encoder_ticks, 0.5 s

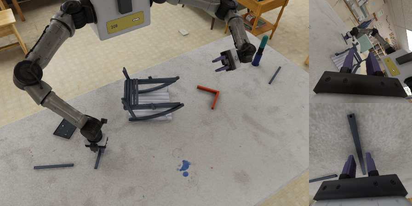R joints 81 53 -121 90 -96 52 -105, 495 -376 31, 0 0 -100, 57 82 0, 28. L joints 62 59 -73 86 -10 64 -55, 540 250 313, 0 -100 1, -71 1 71, 34. Torso joints 366. Base. Camera 1137 -409 1064, -56 30 -77, 49 87 -2
2967,2649,670,3067,951,2637,856,28,2752,2714,1212,3027,1938,2773,1426,34,366,0,0,2048

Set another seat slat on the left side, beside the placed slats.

2945,2636,666,3042,948,2614,854,28,2751,2713,1212,3026,1938,2773,1425,34,367,0,0,2048
